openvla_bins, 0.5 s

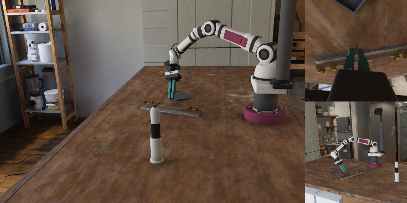R 96 -25 1595, -10 94 -32, 82 -10 -57, 6. Camera 516, -4 -95 -31

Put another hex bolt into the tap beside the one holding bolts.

91 128 100 75 134 173 17
